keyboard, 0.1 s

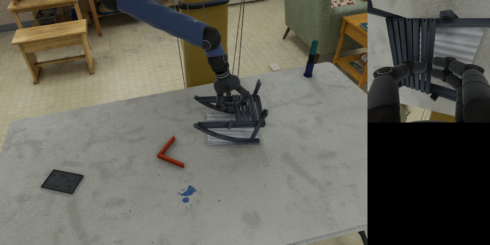R 169 908 1107, 31 95 -1, -95 31 3, 11, tips 0 -18 159, 15 16 160, -15 16 160. Base. Camera 1038, -5 66 75, 100 7 0

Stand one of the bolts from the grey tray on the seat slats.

> r1 l1
